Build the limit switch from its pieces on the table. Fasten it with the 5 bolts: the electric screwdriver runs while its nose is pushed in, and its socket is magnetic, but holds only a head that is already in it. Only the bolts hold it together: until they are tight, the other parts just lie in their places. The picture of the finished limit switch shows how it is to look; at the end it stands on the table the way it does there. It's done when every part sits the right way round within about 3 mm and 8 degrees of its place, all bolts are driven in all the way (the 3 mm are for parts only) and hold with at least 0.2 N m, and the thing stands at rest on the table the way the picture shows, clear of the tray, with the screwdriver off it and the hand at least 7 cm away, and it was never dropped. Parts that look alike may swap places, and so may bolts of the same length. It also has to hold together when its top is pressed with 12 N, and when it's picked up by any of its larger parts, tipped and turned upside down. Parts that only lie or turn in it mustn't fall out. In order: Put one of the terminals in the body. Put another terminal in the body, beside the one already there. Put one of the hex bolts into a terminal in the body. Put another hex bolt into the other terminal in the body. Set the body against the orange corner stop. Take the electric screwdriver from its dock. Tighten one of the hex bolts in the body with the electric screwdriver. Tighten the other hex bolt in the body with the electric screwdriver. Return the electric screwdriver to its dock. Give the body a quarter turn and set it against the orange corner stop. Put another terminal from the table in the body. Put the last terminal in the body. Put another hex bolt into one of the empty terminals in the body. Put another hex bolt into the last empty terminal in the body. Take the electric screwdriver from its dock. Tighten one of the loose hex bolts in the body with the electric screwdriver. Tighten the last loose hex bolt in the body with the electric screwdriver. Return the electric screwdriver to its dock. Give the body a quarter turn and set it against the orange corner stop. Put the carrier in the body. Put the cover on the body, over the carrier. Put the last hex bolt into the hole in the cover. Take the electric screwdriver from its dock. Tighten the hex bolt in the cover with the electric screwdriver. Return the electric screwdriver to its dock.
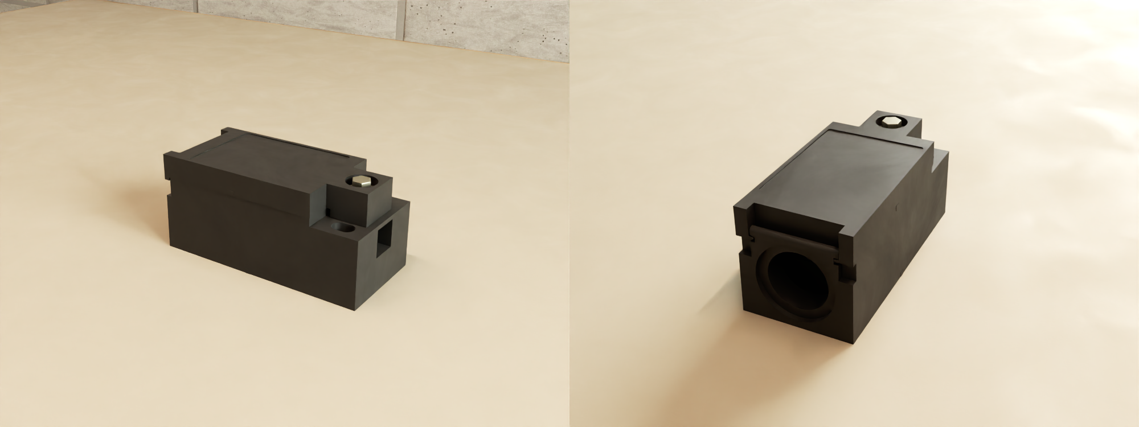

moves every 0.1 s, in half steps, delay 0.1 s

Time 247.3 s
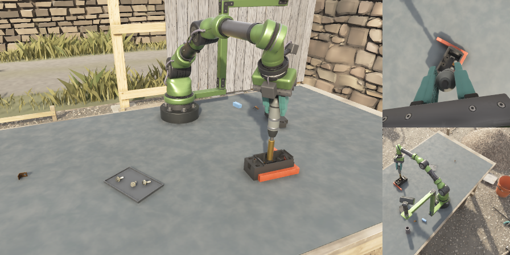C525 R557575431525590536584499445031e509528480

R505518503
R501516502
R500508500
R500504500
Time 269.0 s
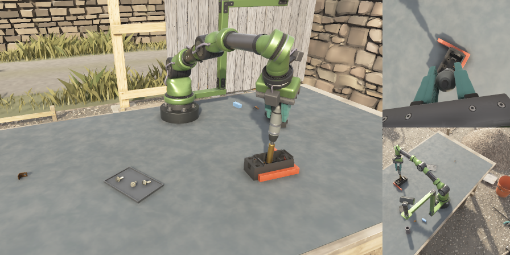C525 R558578430522588543584505445031e513539476

R498504501
R499506498
R502504499
R503502500
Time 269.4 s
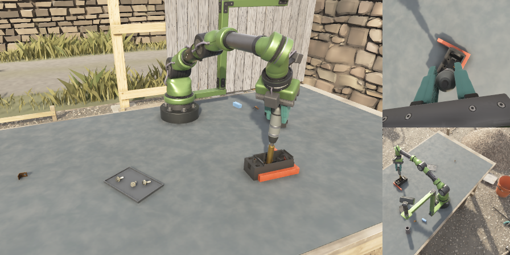C525 R557579430523588542584505445031e512537476

R506502500
R506502500
hold
hold
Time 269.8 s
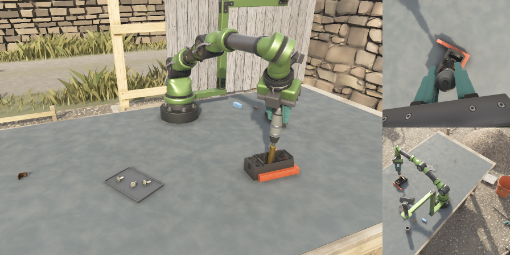C525 R558579431522588542584505445031e513538476

R502498499
R502494499
R498486501497500500500
R495480507495500497500
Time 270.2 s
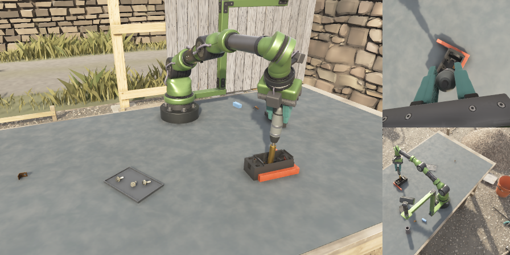C525 R559579430522588542584505445031e513539476

R490478506492500496500
R484478500492500496500
R482482491493500498500
R483490486
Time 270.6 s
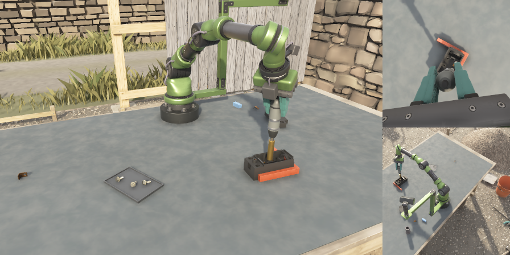C525 R556575431524589537584500445031e510530480

R490496488
hold
R500498500
hold
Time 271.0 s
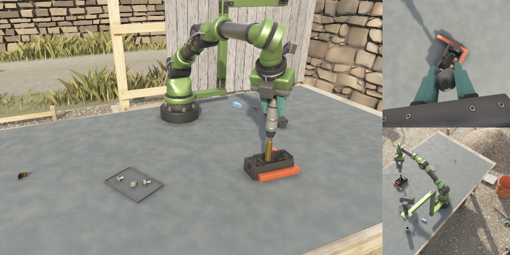C525 R554574429524590537584499445031e509531479

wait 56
R505500503
R512502508
R516508510
R515514508e497498500
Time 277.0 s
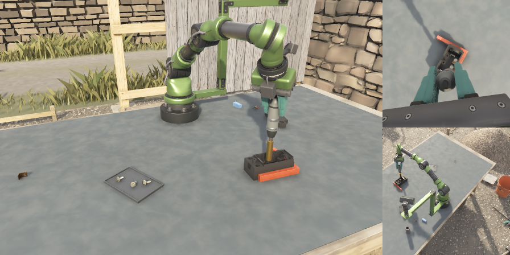C525 R556574430524590537584500445031e510530479

R509518505
R504516502
R501510502
hold
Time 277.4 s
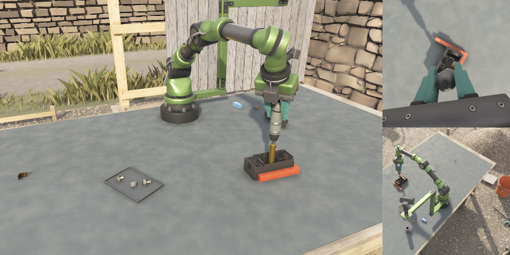C525 R558578431524590537584500445031e509529479

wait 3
R500500500
R502502499
R502502499
R500504500
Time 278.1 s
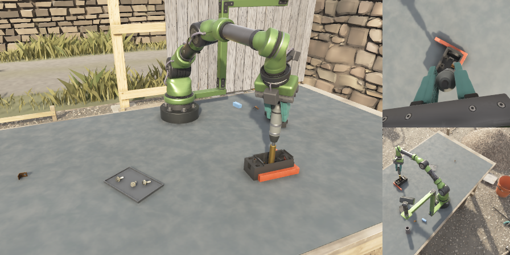C525 R558579431524590536584499445031e509529479

R500504500
R501502502
R501504502
R500506500
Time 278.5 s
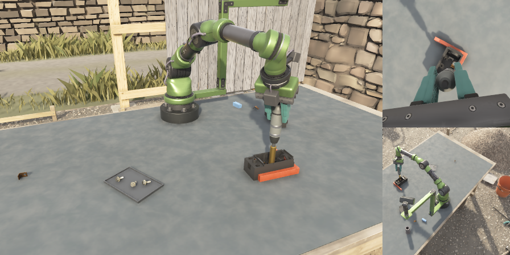C525 R558579431525590537584499445031e509529479

R497508500
R497510500
R498510501
R498512501
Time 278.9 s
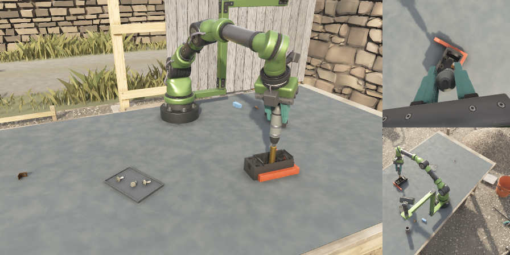C525 R558580431525590536584499445031e509529480

hold
hold
hold
hold
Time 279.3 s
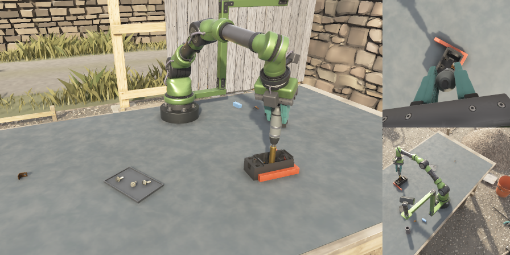C525 R558581431525590536584499445031e509529480

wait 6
R498506501
R500508500
R500508500
R500510500
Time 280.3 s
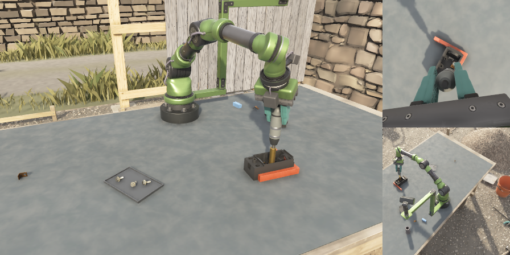C525 R558581431525590536584499445031e509529480

hold
R500510500
R499510498
R500512497
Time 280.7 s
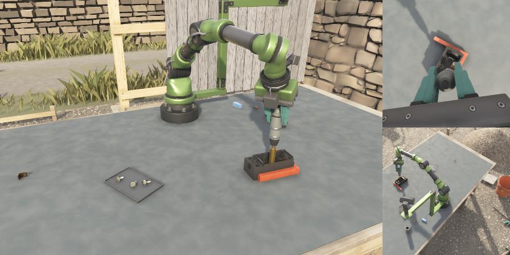C525 R558581431525590536584499445031e509529480

R500512497
R502512499
R502514499499500498500
hold
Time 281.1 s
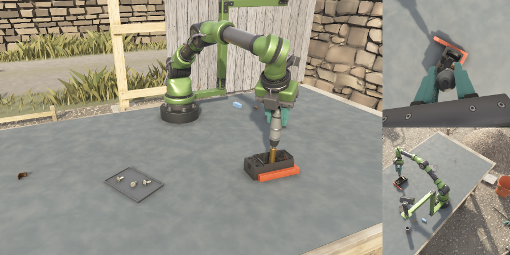C525 R558582431524590537584500445031e509530479

R502514496
R503514495
R503516495497500497500
hold
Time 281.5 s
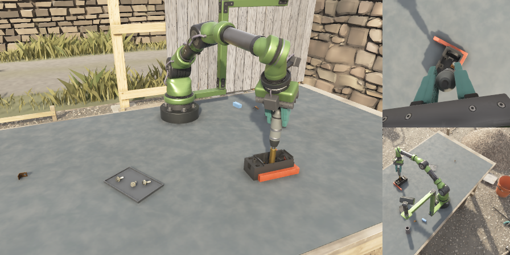C525 R558582431524590537583500445031e509531479

R503516495496498495500
hold
R505514493
hold
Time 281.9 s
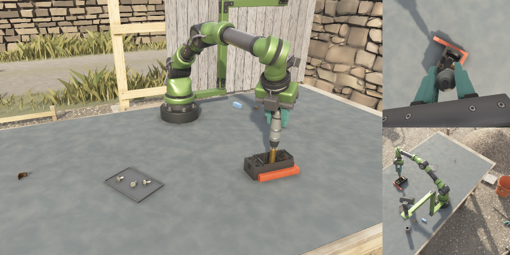C525 R558582431525590537583500445031e509531479

R508514494495500494500
hold
hold
hold
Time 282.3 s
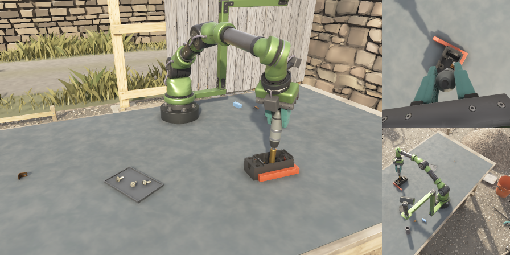C525 R558583431524590537583501444031e509531479

hold
hold
hold
hold
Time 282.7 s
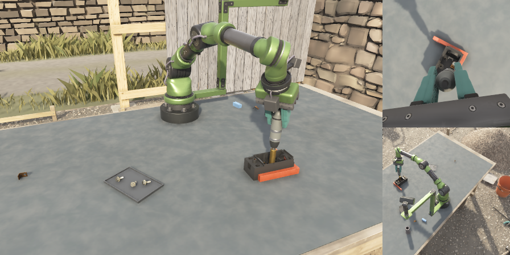C525 R558583431524590537583501444031e509531479

hold
hold
R505510493
hold
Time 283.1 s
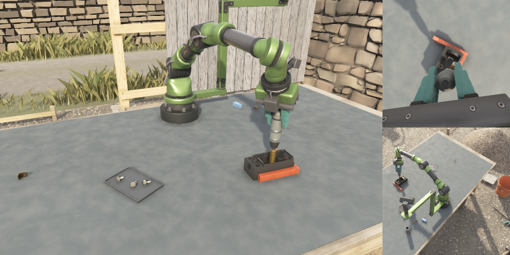C525 R558583431524590537583500444031e509531479

hold
hold
hold
hold
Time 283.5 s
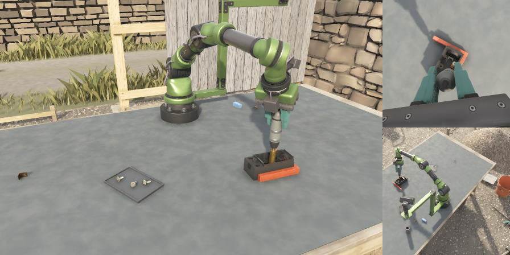C525 R558583431524590537583500444031e509531479

R509508492495498494500
R512508490
R514506488498498494500
R514506488
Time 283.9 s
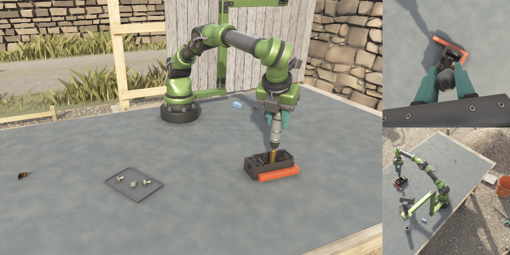C525 R559583430523590538583502445031e510532478

R512504490
R512500490
R511498491
R511498491
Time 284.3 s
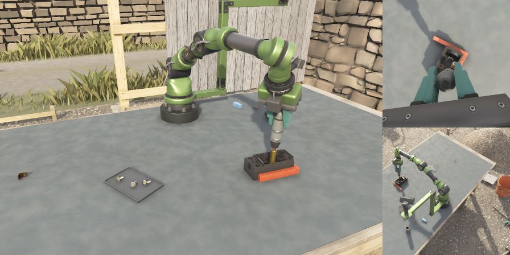C525 R559583430522589539583503445031e512535477

R511498491
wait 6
R511498491
hold
hold
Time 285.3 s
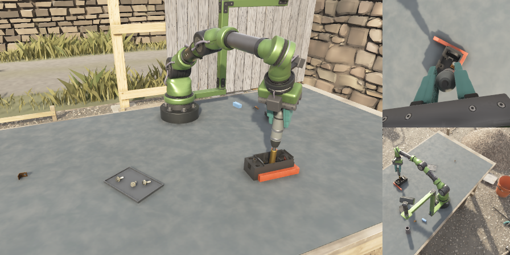C525 R559582430522590539583503445031e512535477

R511498491
hold
R509496489
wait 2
R511494491
hold
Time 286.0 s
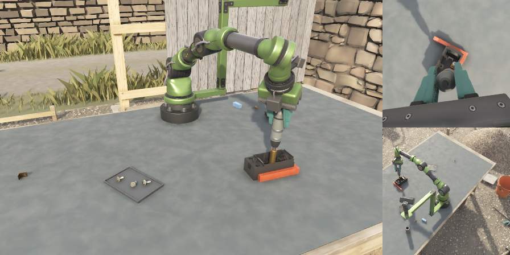C525 R559582430522589539583503445031e512536477

R511492491
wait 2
R509490492
hold
R511488491
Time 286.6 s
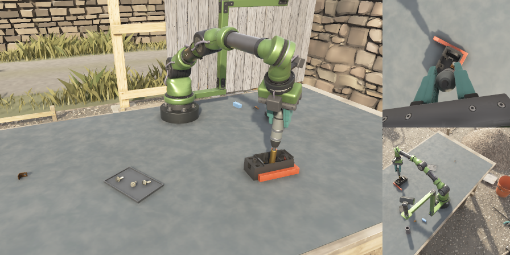C525 R559582430522589539583503445031e512535477

hold
R509488489
hold
hold
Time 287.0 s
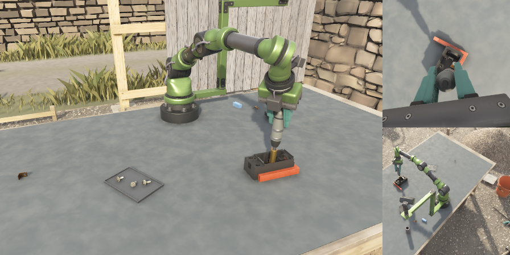C525 R559582430522589539583503445031e512536477

hold
hold
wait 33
R509486489
hold
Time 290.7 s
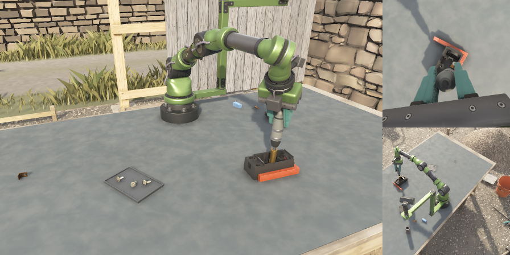C525 R559582430522589539583503445031e512536477

hold
hold
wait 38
R508488491
R509486492
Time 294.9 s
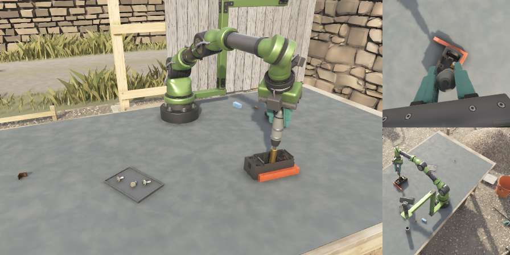C525 R559581430522589539583503445031e512536477

R508486494492498491500
R503490497494498492500
R497492500
R494490502496500495500
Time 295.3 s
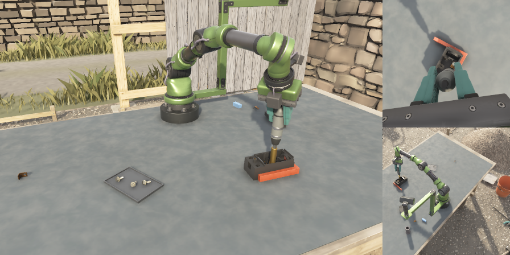C525 R559581430523590538584502445031e511534478

R494490502
R497488503
R500478503500500500500
R500462506
